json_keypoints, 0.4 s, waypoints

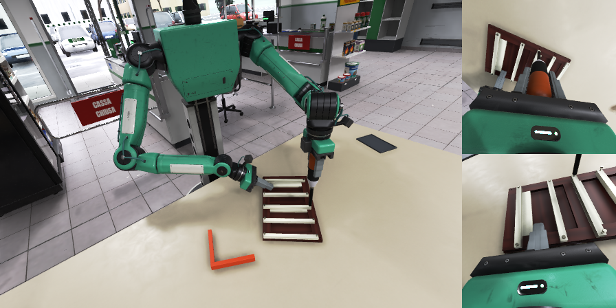R 533 67 22, 43 73 -53, 86 -50 0, 0. L 691 135 188, 0 0 -100, 95 -30 0, 36. Base. Camera 1122 -288 643, -79 28 -55, 40 91 -11
{"right": {"points": [481.7, -20.9, 85.5, 524.4, 72.2, 22.2, 541.7, 62.2, 22.3]}, "left": {"points": [690.5, 135.4, 308.5, 717.5, 126.4, 188.6, 664.3, 143.4, 188.4]}, "base": [0.0, 0.0, 0.000]}

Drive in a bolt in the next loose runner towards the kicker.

{"right": {"points": [479.3, -25.7, 67.5, 520.2, 63.9, -1.8, 537.4, 53.8, -1.8]}, "left": {"points": [692.0, 137.0, 306.3, 714.1, 128.8, 186.4, 670.3, 142.8, 186.2]}}
